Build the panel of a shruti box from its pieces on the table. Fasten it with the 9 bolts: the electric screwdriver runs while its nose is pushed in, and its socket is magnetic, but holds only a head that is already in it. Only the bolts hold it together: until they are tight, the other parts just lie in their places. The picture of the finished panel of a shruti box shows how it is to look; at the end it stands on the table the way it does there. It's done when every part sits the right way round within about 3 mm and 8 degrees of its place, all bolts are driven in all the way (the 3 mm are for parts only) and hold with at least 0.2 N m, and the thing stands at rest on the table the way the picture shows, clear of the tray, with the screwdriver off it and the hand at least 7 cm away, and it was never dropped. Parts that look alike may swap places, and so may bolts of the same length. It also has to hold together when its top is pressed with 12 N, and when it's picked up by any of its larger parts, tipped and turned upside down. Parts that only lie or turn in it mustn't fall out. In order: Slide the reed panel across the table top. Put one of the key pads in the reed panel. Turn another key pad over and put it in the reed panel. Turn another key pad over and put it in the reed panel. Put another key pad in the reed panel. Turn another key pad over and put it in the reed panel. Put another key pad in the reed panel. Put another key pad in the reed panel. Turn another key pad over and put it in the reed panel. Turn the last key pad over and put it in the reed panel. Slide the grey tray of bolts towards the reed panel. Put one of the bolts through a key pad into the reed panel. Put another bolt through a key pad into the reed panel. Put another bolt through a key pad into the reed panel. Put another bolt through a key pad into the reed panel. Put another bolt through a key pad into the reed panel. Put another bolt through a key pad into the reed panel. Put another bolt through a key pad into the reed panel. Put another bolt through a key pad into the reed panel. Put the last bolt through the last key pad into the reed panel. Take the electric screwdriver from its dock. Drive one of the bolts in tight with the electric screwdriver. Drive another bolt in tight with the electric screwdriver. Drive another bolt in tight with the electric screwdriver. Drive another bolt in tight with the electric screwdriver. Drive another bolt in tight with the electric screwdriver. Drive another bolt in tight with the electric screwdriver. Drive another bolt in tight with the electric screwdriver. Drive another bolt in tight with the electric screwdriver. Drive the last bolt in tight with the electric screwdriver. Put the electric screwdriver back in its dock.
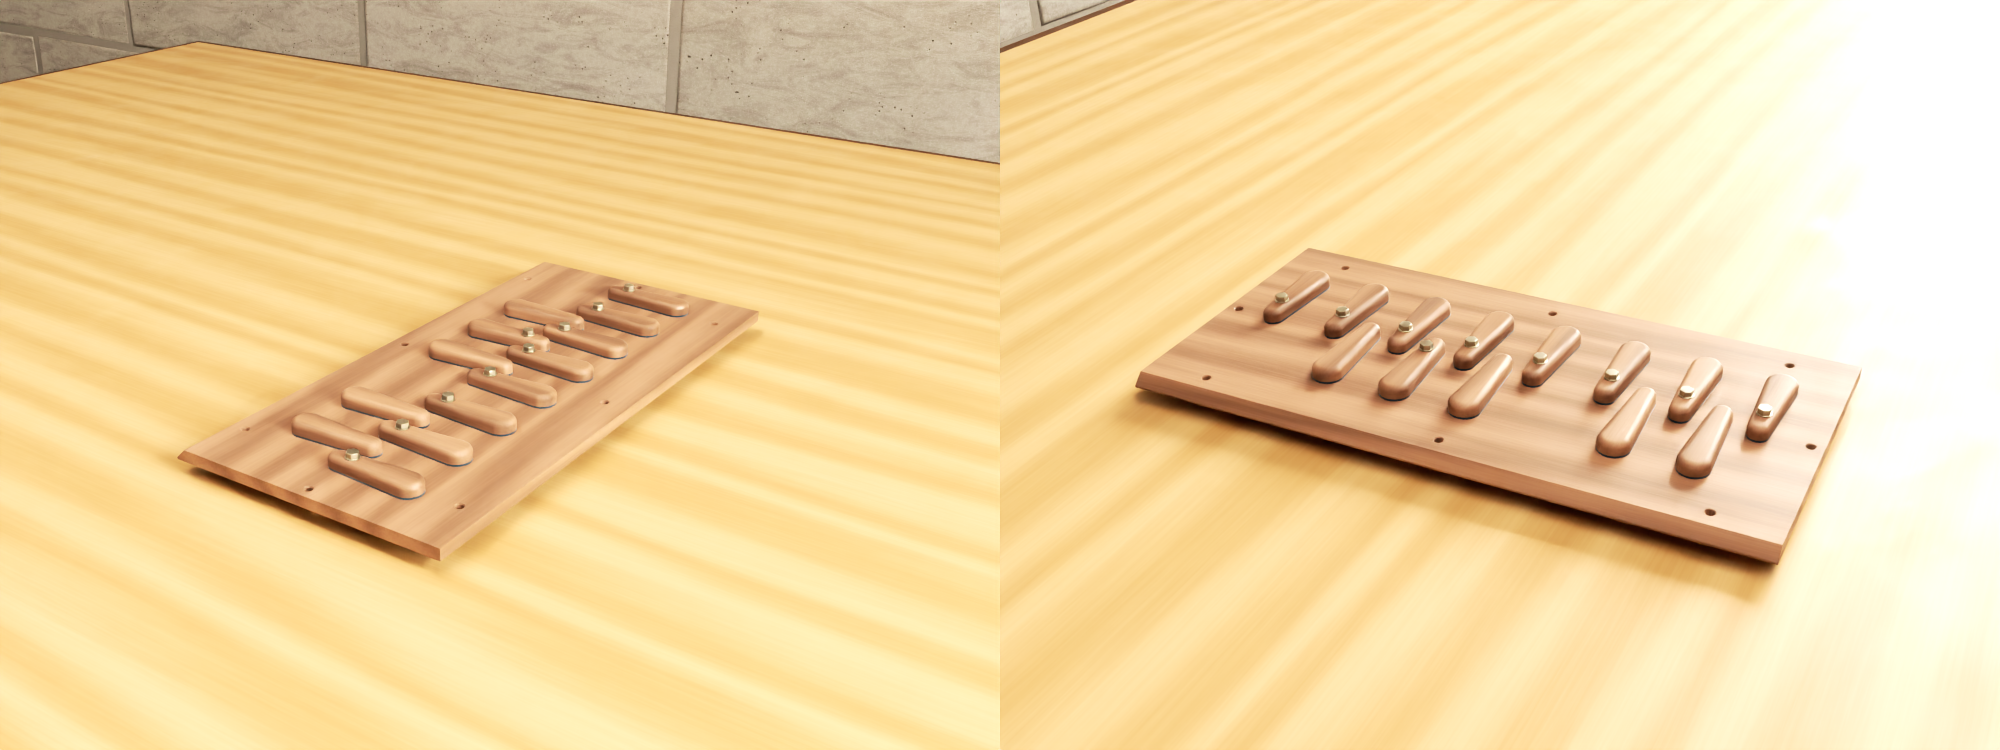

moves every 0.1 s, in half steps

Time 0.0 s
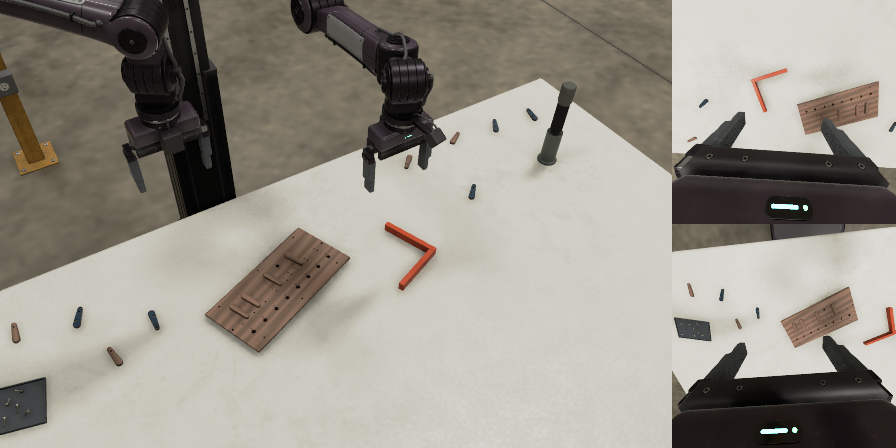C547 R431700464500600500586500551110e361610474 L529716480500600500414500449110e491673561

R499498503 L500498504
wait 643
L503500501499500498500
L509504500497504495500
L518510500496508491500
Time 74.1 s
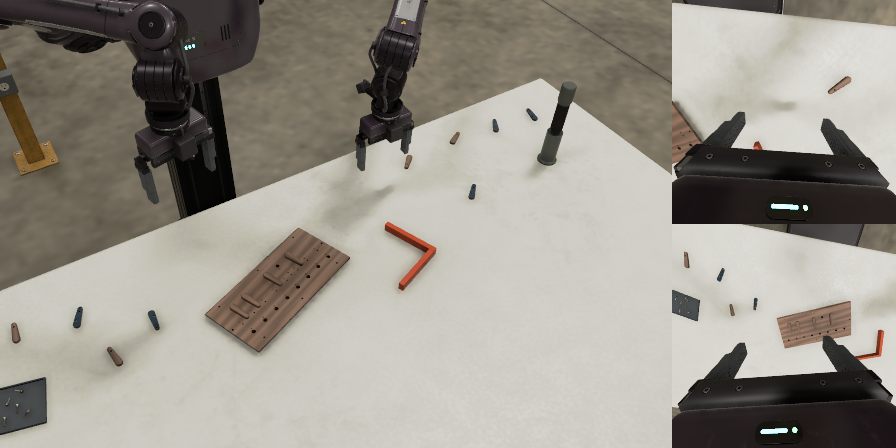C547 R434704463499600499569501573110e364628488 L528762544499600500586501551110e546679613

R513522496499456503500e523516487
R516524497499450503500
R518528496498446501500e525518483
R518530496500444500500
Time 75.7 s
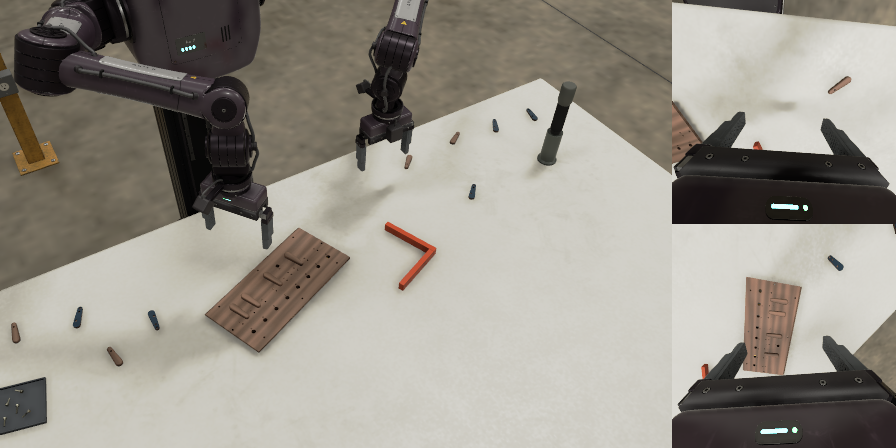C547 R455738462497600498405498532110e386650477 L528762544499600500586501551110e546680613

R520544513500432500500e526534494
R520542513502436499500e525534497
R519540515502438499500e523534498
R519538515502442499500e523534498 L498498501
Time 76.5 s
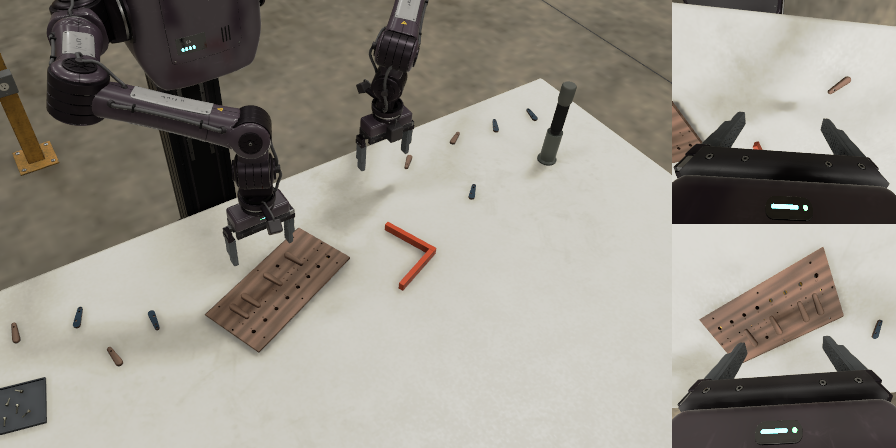C547 R464755468499600499414498449110e395663476 L528762544499600500586501551110e546680613

R508524512499462498500
R508520512501468497500e512522501
R505516511502474499500
R503514510500480500500
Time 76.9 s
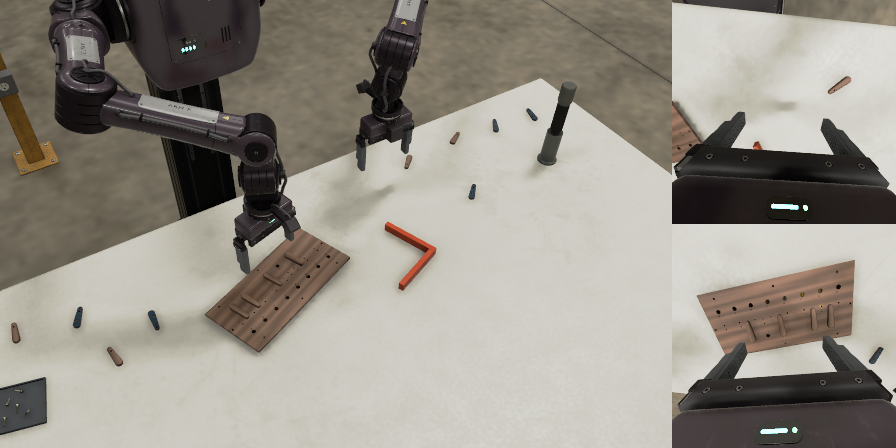C547 R466761470499600500433500426110e397667476 L528762544499600500586501551110e546680613

R503510507499486498500e507514501
R500506504500490500500
hold
hold
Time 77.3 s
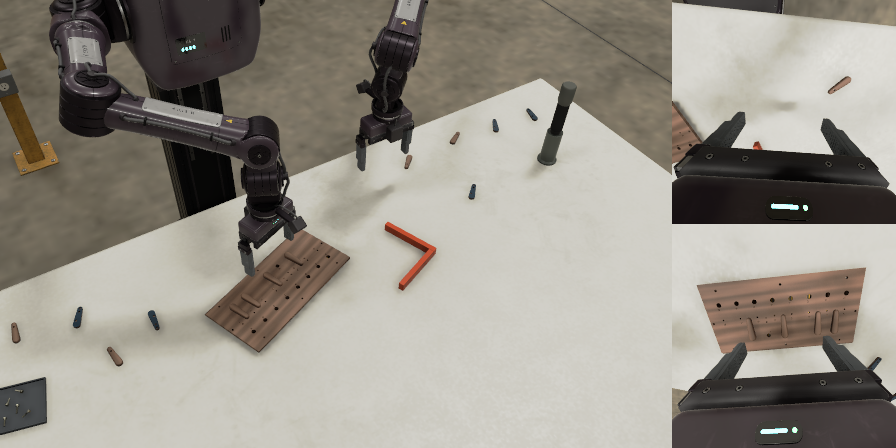C547 R467762471499600500439499421110e398669476 L528762544499600500586501551110e546680613

hold
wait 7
R498500501501500497460
R498510501501500497460
R496526502500500500460e513500505
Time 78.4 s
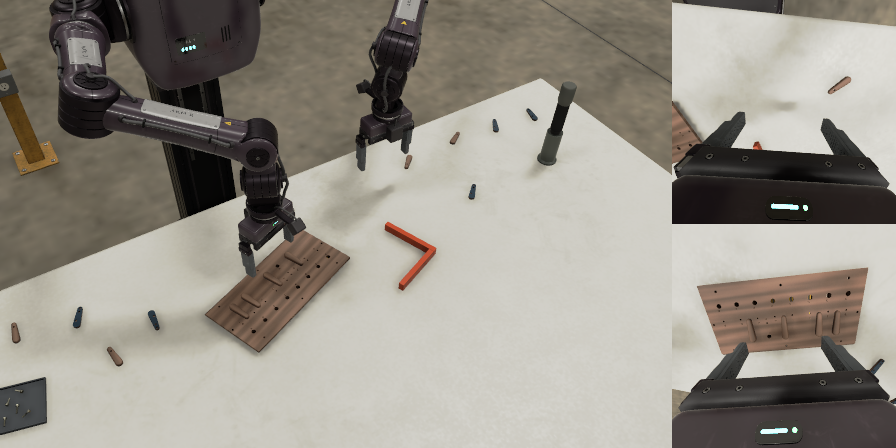C547 R467764471500600500439500421099e397669476 L528762544499600500586501551110e546680613

R496540502500500500460
R498548501500500500460
R496546502500500500460
R496536502499500498469
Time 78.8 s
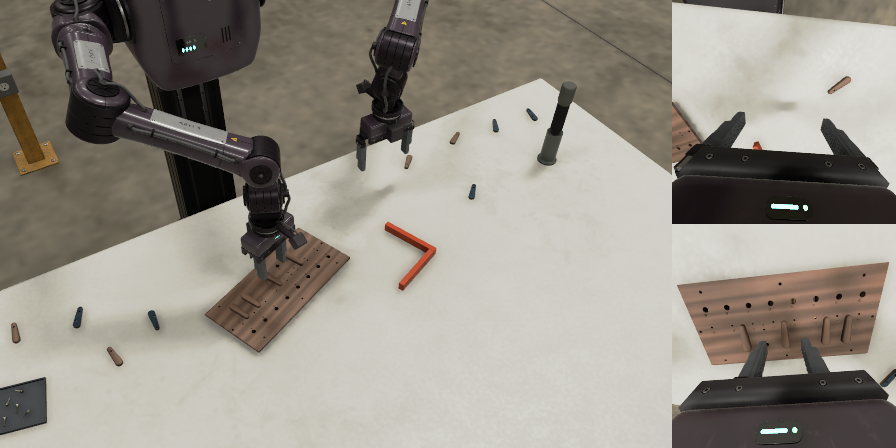C547 R467774471500600500439500421041e400673476 L528762544499600500586501551110e546680613

R496520502
R496506502
hold
hold
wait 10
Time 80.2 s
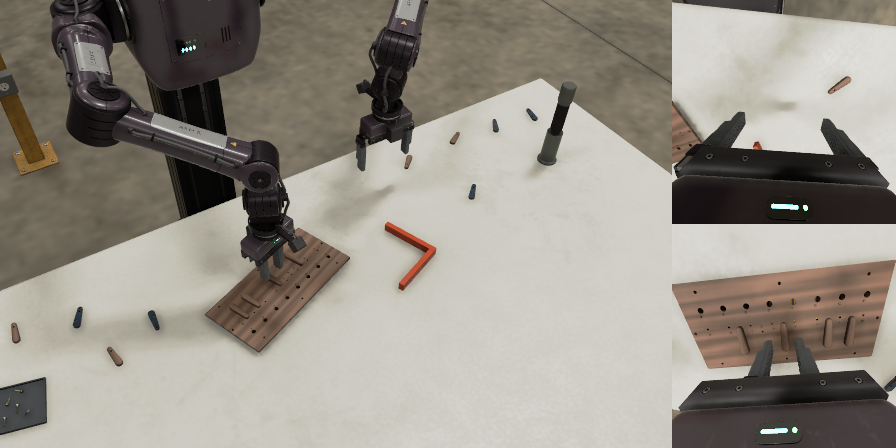C547 R467776471500600500439500421032e400674476 L528762544499600500586501551110e546680613

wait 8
R496504502
R494514501500498500500
R494520501
R495520503
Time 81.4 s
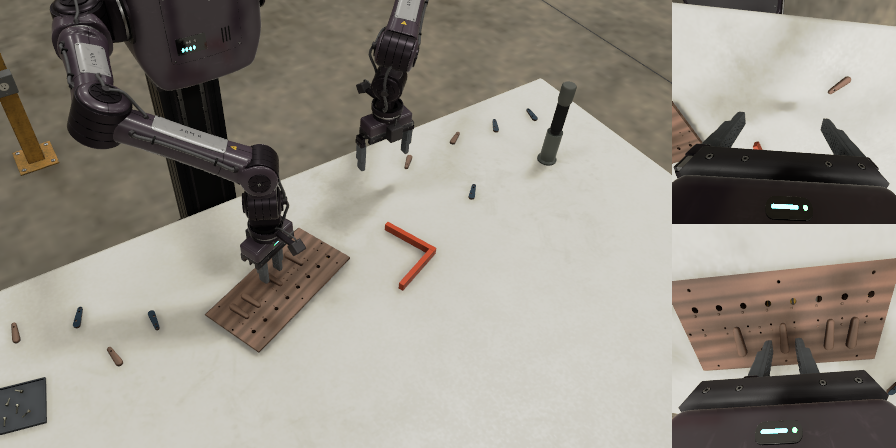C547 R466779471500600500440500420032e400676477 L528762544499600500586501551110e546680613

R496518502
R496516502
R498510501
hold
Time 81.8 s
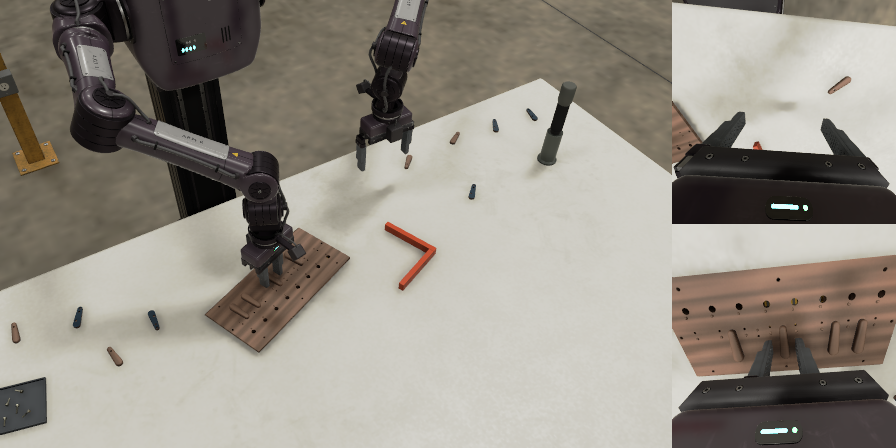C547 R466782472500600500440500420032e401678477 L528762544499600500586501551110e546680613

R498500501500500500468
hold
hold
hold
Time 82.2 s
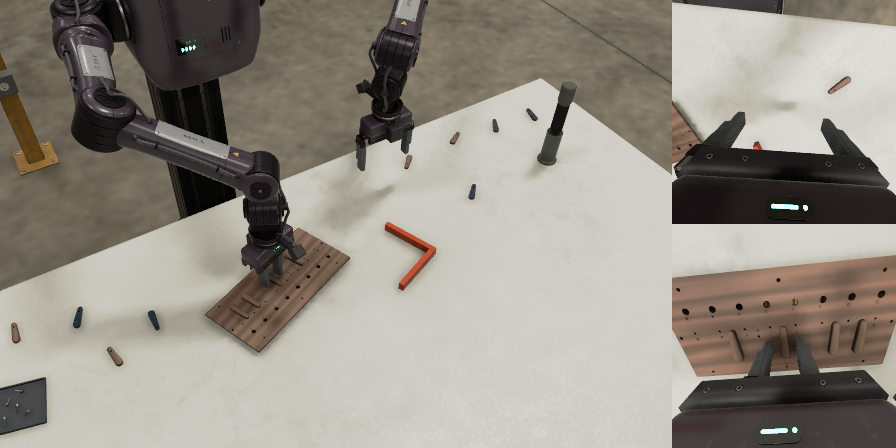C547 R466782472500600500440500420032e401678477 L528762544499600500586501551110e546680613

hold
hold
R496500502
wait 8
R497500504
R498500510500502500500
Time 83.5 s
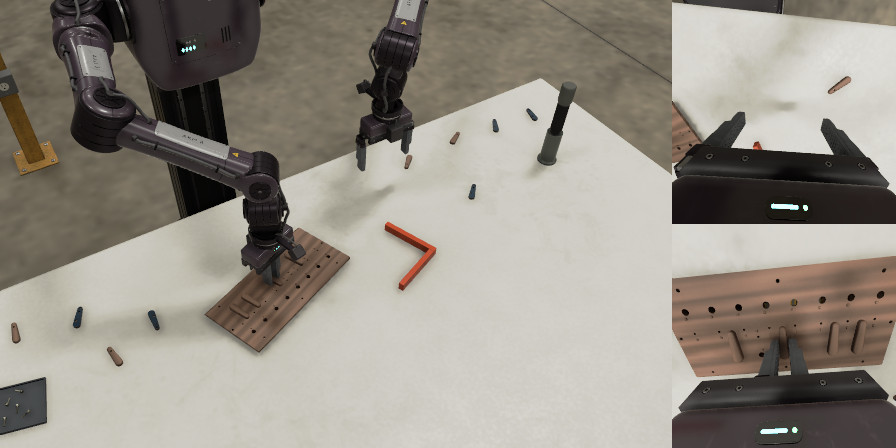C547 R466782471500600500440500420013e401678477 L528762544499600500586501551110e546680613

R499500521500504500500
R500500538500508500500
R502500550500512500500
R505500562500514500500
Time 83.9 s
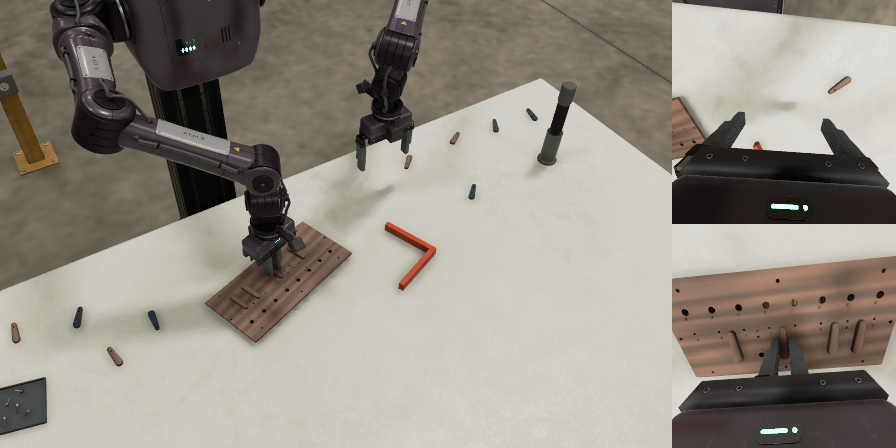C547 R467782478500600500435500424013e401679477 L528762544499600500586501551110e546680613

R506500568502514499500
R507498570502514499500e520506508
R507500574503516501500
R510500575502516499500
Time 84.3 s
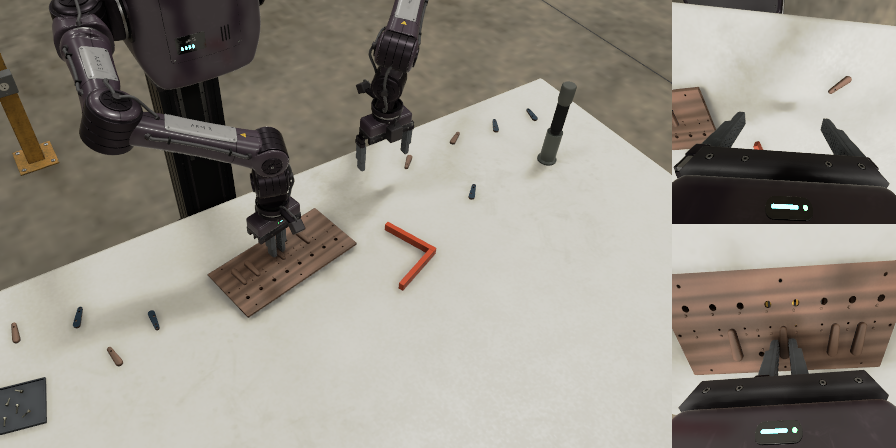C547 R468782492499600500426499433014e404680478 L528762544499600500586501551110e546679613

R507500579502516499500
R506500577500516500500
R508498576500514500500
R508500572502514499500
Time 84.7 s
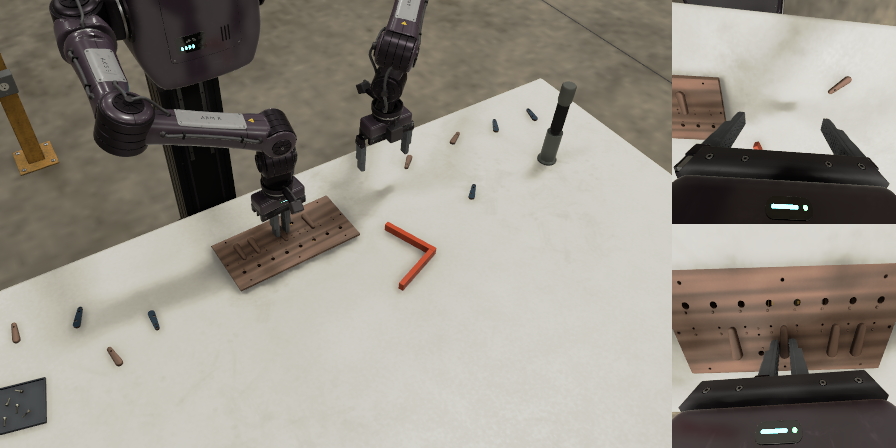C547 R469782505500600499419499442014e408683481 L528762544499600500586501551110e546679613

R505500562502512499500
R504500545503508501500
R503500530
R501500515502502499500
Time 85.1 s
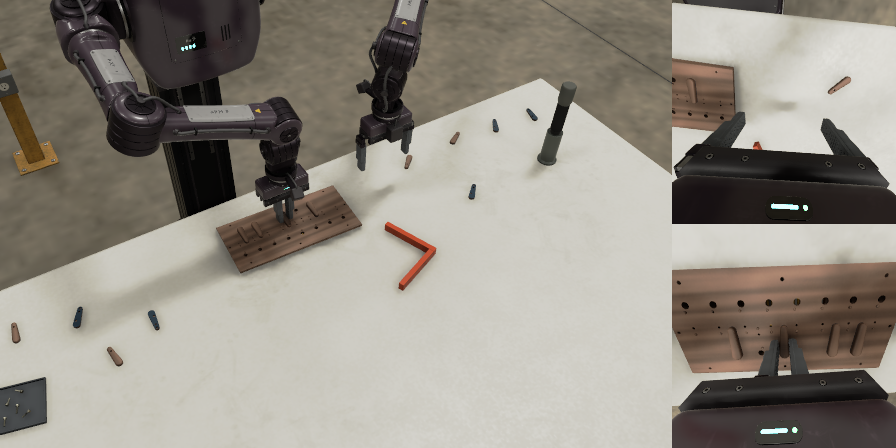C547 R471782516500600500414500449014e412686483 L528762544499600500586501551110e546679613

hold
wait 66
R497500504500500500518
hold
hold
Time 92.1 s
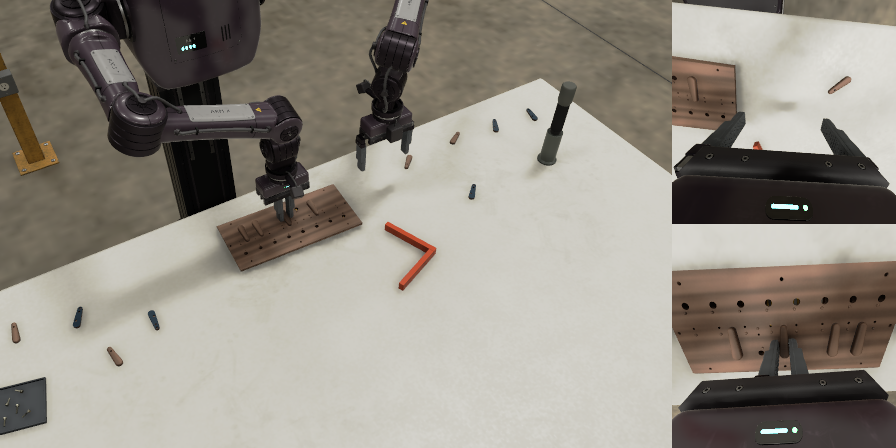C547 R471782517500600500414500449014e412686483 L528762544499600500586501551110e546679613

hold
hold
hold
R499498498 L498498501500498500460
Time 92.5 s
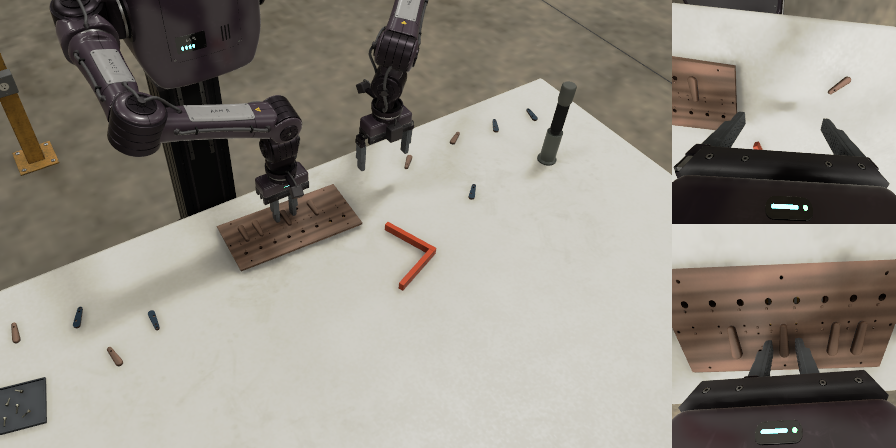C547 R471782517500600500414500449031e412686483 L528762544499600500586501551110e546679613

R499488498 L499500503500492500460
R497472499e503474496 L502502508500482500460e501490502
R481456489500504500500e489450487 L507504514500462500500e500482509
R458444473500512500500e464442475 L514504520499442498460
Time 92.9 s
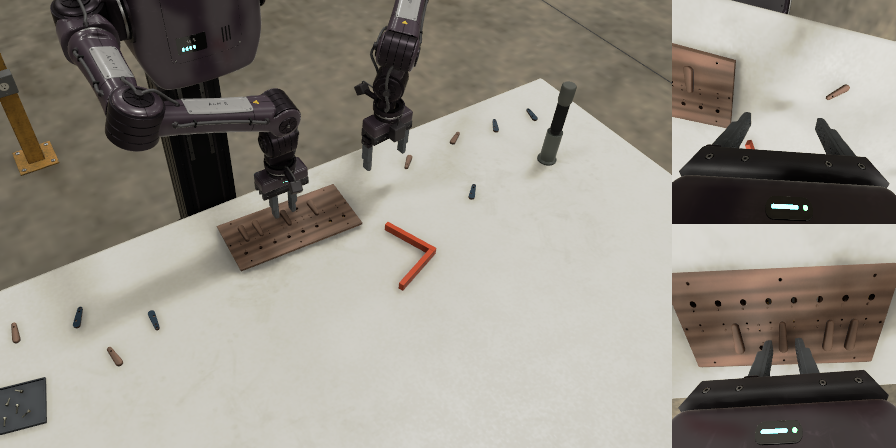C547 R471778517500600500414500449032e411680482 L529763545499600500580501560093e546677615

R435456458500520500500e440444467 L516510528500428500460
R418478449500526500500 L517512530500422500460e495500527
R410490443500528500500 L520510528502420499500
R408494442500528500500 L520510528500418500500
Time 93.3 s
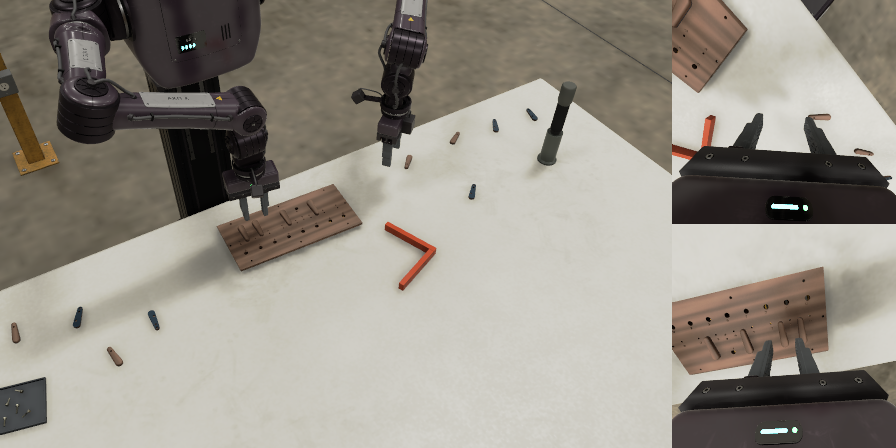C547 R453770505500600500406500467032e393672474 L534766552499600500528500596052e545677621

R408496442500528500500 L519512531500418500500
R408494442500528500500e396488492 L520510532501418497500
R410492441501528502500 L519510531501418497500
R410490441501530502500 L520512528500420500500
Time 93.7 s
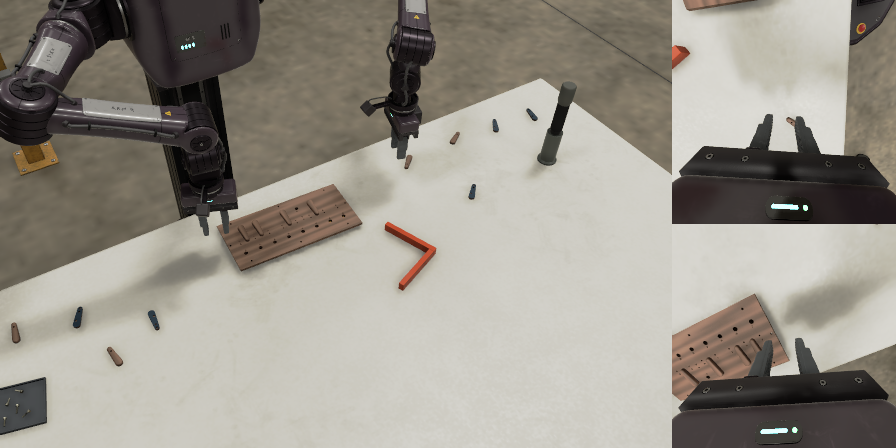C547 R433769492500600500401500489032e369670472 L539769558500600500466500594032e543676628

R408490442500530500500 L520512528500420500500
R409490440500528500500 L520510528500418500500
R408492442500528500500 L518512529500420500500
R408492442498528501500 L517514525499422498500
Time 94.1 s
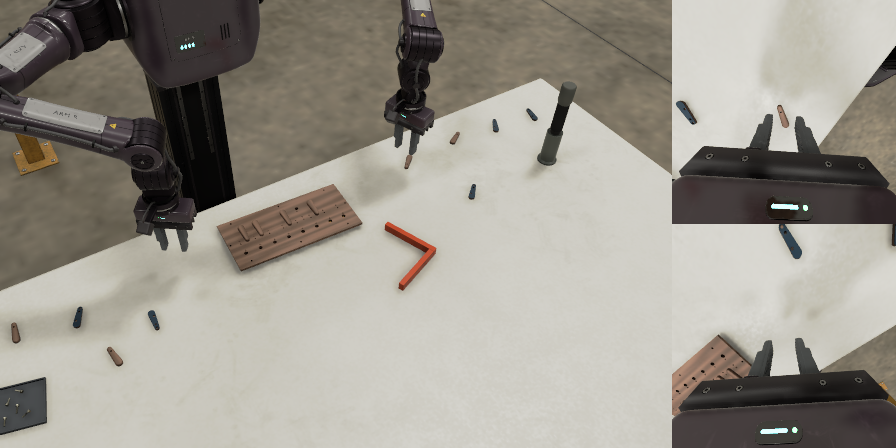C547 R413767479500600500401500511032e345669478 L544772564499600500417499556032e541676633

R410492443498528501500 L512520521499440498500
R416492445500526500500 L510528515500462500500
R433494457500520500500 L505532511500482500500
R455498471500514500500 L502530504
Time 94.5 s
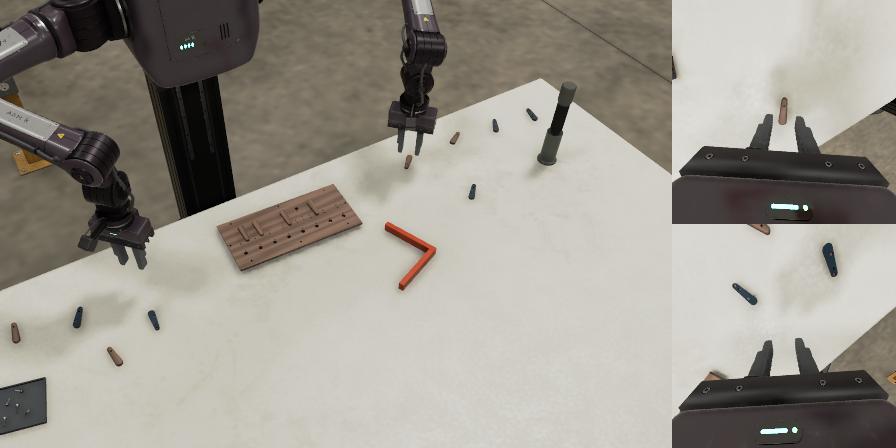C547 R395766467501600500405501530032e329671487 L546778568500600500404500526032e541676634

R477498484500508500500 L501520502500500500500
hold
hold
hold
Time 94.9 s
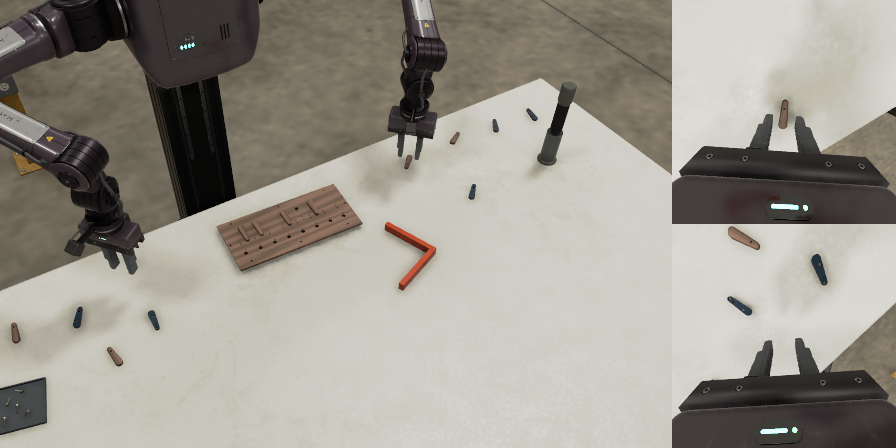C547 R393766465501600500406501533032e327671489 L547780568499600500403500526032e541677633

hold
hold
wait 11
L498502501
L499508503
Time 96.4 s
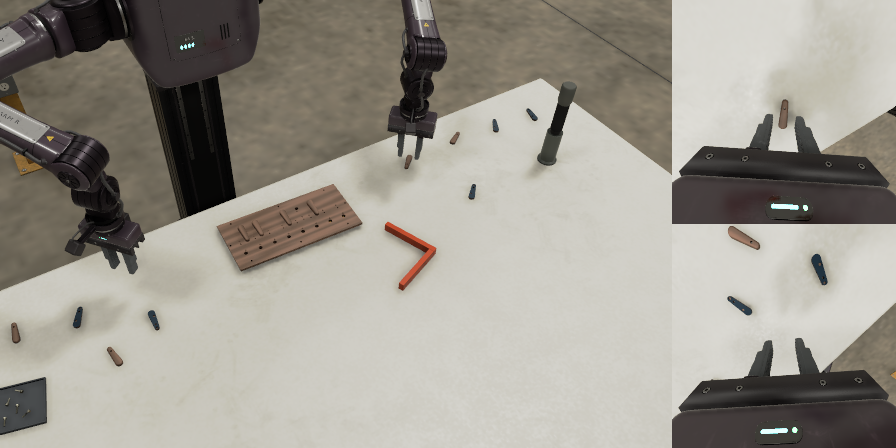C547 R393766465501600500406501533032e328671489 L547780568500600500403500526032e541677633

L499514503
L499518503500502500500
L501518502
L498514501
